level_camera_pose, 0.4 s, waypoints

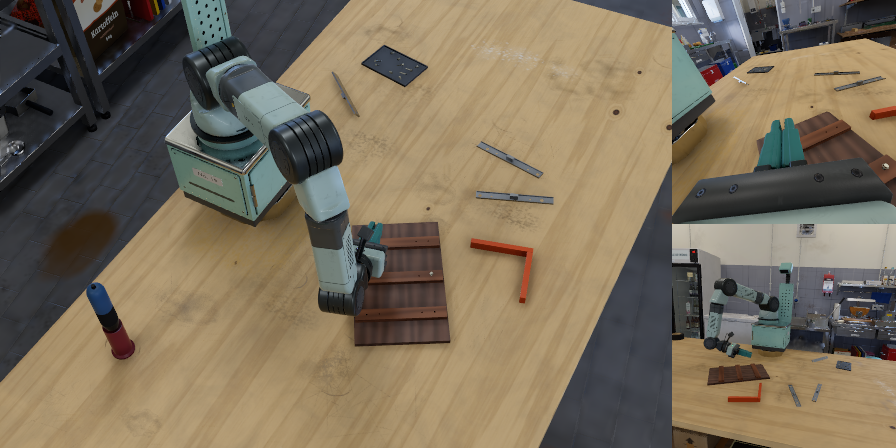R -4 1371 1121, 30 28 91, 95 -1 -31, 5. Camera 1465, -5 77 64, 100 6 0
R499843530530528591595499469005

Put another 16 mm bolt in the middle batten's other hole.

R492848514567513573574500433004
